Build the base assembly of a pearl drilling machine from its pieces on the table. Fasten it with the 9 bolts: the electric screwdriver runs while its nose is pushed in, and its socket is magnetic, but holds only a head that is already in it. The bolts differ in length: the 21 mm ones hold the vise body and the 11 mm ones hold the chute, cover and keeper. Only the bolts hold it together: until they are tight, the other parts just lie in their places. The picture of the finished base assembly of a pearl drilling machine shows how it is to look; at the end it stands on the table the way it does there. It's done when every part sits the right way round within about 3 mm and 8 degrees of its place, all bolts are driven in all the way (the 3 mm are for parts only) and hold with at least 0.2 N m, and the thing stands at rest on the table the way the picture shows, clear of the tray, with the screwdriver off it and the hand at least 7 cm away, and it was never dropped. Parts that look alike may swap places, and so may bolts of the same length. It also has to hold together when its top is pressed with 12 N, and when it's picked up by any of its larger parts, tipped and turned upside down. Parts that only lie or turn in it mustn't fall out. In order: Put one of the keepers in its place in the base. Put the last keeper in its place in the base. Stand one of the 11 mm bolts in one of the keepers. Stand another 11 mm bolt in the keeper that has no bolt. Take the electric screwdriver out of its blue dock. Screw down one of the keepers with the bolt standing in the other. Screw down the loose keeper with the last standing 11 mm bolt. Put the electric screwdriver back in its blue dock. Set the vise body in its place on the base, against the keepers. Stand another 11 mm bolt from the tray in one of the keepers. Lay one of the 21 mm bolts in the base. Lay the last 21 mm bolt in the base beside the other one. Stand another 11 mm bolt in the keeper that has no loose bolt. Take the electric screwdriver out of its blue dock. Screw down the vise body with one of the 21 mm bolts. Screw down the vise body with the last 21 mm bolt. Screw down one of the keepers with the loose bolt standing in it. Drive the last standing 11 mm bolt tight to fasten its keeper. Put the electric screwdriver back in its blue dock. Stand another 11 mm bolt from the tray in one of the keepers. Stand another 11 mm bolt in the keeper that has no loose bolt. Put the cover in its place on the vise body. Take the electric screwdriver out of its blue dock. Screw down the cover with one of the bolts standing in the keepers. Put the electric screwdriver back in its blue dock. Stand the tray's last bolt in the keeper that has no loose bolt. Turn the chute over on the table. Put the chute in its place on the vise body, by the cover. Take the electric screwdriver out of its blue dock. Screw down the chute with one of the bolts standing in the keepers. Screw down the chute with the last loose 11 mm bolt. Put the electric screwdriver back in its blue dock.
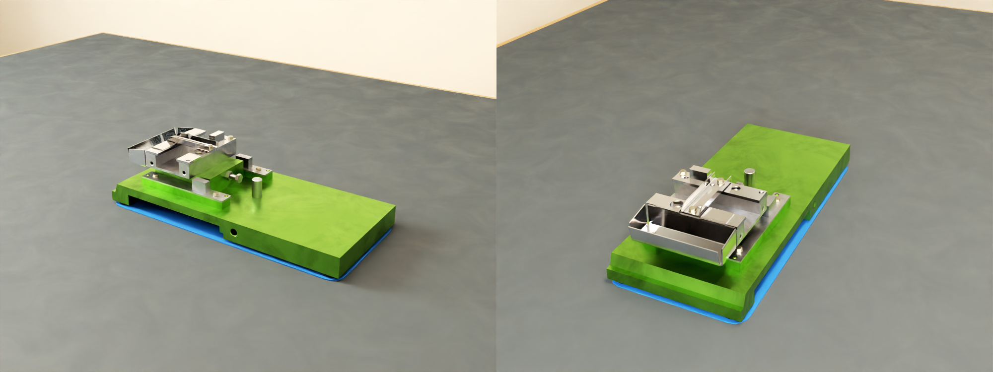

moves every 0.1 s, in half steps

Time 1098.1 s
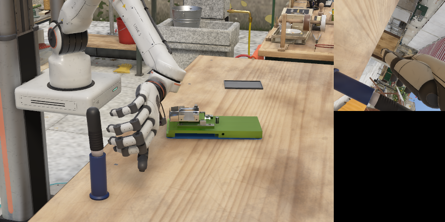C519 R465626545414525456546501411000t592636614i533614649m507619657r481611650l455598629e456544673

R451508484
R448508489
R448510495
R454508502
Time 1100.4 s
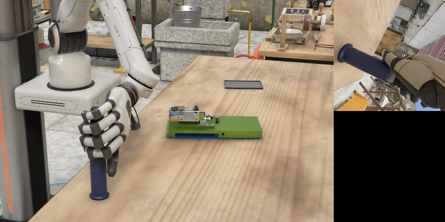C519 R447629546414525456546501411000t592636614i532598641m507583629r483577621l457579618e448540673

Ri500497498m500499499r500495492l500498498
Ri500496497m500499499r500500499l500498498
Ri500495497m500499498r500500499l500498498
Ri500495496m500498497r500499498l501498497
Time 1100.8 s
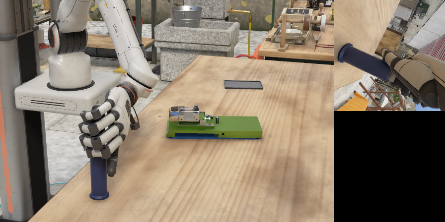C519 R447629546414526456546501411000t592636613i532594638m507580625r483573614l457578617e448540673

Ri500495496m500498496
Ri500495495m500498496r500499497l500497497
Ri500495495r500499497l500498497
Rm500498496
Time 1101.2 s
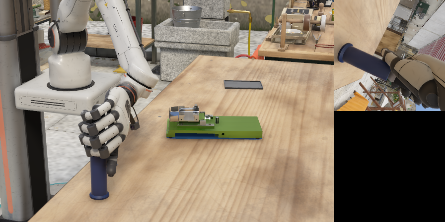C519 R447629546414525456546501411000t592636613i532589633m507577622r483570611l458575613e448540673

Rr500499497l500499499
R503498503500498500500i500497497m500498497l500499499
R501498503503498499500m500498496r500499497
R499498502i500497497l500499499
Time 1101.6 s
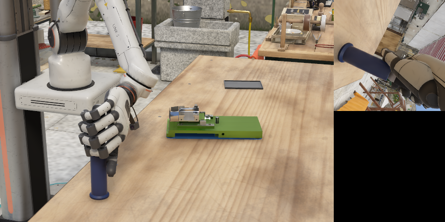C519 R447629546414526456546502411000t592636613i532587632m507575621r483569609l458575611e447540673

R499498502503500499500i500497497m500498496r500499497l500499499
R499498502i500497497
R499498502503498499500m500498496r500499497l500499499
R499498502i500497497l500499499
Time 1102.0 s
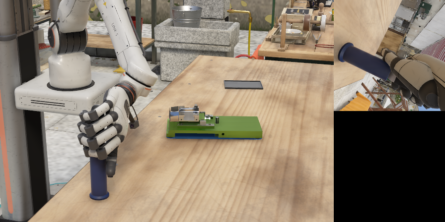C519 R446629545414528456546503411000t592636613i532585631m507573619r483567606l458574610e447540673

R500498500503498499500m500498496r500499497
R500498500i500497497l500499499
R500498500502498501500m500499496r500499497
Ri500497497m500499496l501499499
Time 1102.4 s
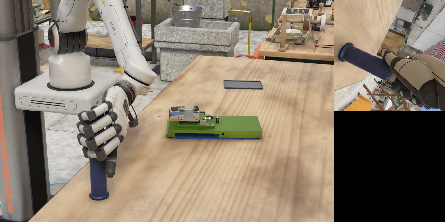C519 R446630544415529456547505412000t592636613i532582630m507571616r483565604l458573609e447539673

R499498502500500500500m500499496r500499497l501499499
Ri500497497m500499496
Rm500499496r500500497l500499499
Ri499497497m500499496r500500497l500499499
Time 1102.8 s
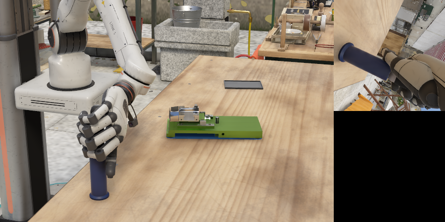C519 R446630544415529457547505412000t592636612i532580629m507569614r483563602l459572608e446539673

Rm500499496
Ri500497497m500499496r500500497l500499499
Ri500497497m500499496r500500497
Rm500499496l500499499
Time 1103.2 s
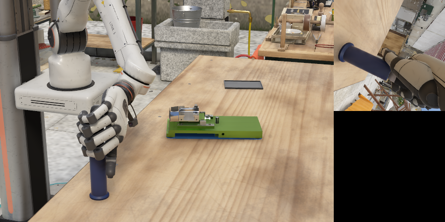C519 R446630544415530457547505412000t592636612i531578628m507567613r483562600l458571607e446539673

Ri500497497m500499496r500500497l500499499
Ri500497497
Rm500499496r500500497l500499499
Ri500498497r500500497l500499499
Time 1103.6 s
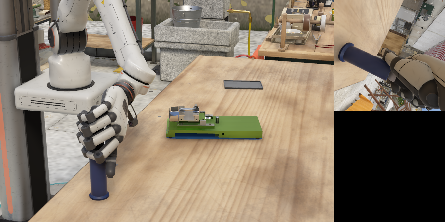C519 R446630544415530457547505412000t592636612i532574626m507566611r484562599l458570606e446539673

Ri500498497m500499496
Ri500498497r500500497l500499499
Ri500498497m500499496
R499484502i500498497l500499499
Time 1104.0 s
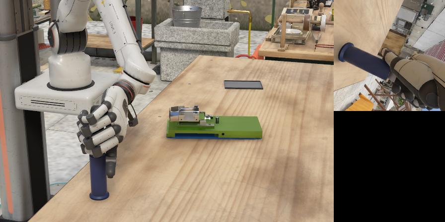C519 R446630544415530457546505412000t593636612i531572624m507564609r484561598l459569605e446539673

R498464499i500498497m500499496r499500497l500499499
R497448497i500498497m500499496
R495444496i500498497m500499496l500499499
R495446496t497501500i500498497m500500496r500500497l500499499
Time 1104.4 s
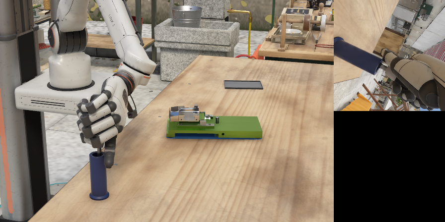C519 R446621543414528457547505412000t592636613i531570621m507562605r483560596l459568604e445536676

R501444498t494503499i500498497m500500496
R501442498t493503499i500498497m500500496l500499499
R501442498t493503499i500498497r500500497l500499499
R500446500t493503499i500498497m500500496
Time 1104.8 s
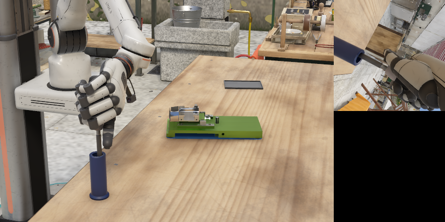C519 R446610542414528456547506412000t585639612i531567617m507561602r483559594l458567603e443533679

R500446500t494503499i500498497l500499499
R502450501i500499497m500500496r500500497
R501454503t499500500i500499497l500499499
R500470504t504498501i500499497m500500496l501499499
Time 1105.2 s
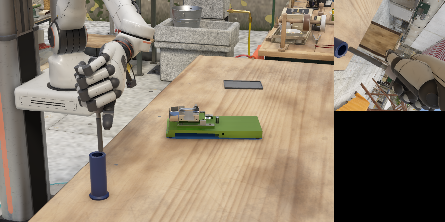C519 R446600542415528456547505412000t580641611i531565613m507560600r483558593l458566602e441530682

Rt508496502i500499497r500500497
Rt510495502i500499497m500500496l500499499
R499496502i500499497l500499499
Ri500499497m500500496r500500497l500499499
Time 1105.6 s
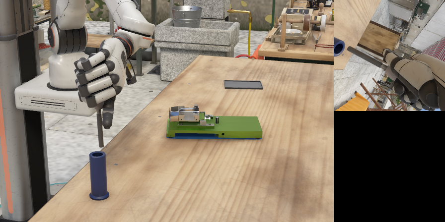C519 R446598542415528456547505412000t589637613i531564611m508559598r484557591l459565601e441530683

Ri500499497l500499499
Ri500499497m500500496l500499499
Ri500499497r499500497l500499499
Ri500499496m500500496l500499499
